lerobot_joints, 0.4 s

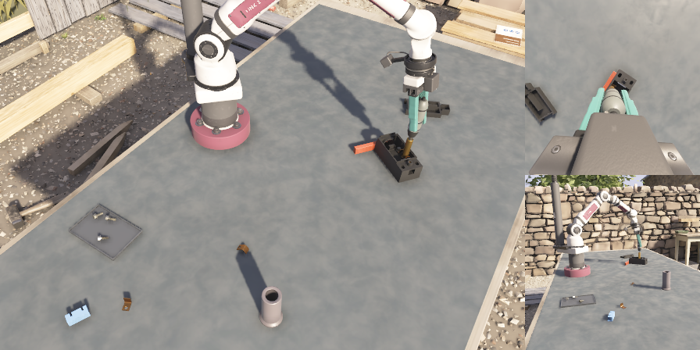R joints 22 41 80 -25 56 23, 472 -228 146, 14 -20 -97, -81 -58 1, 30. Camera -66 -1007 880, 13 67 -73, 98 -18 0
{"j1.pos": 22.2, "j2.pos": 40.6, "j3.pos": 80.0, "j4.pos": -25.3, "j5.pos": 56.4, "j6.pos": 23.2, "grip.pos": 38}

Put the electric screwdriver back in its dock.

{"j1.pos": 22.3, "j2.pos": 40.1, "j3.pos": 80.1, "j4.pos": -25.3, "j5.pos": 56.8, "j6.pos": 22.9, "grip.pos": 0}
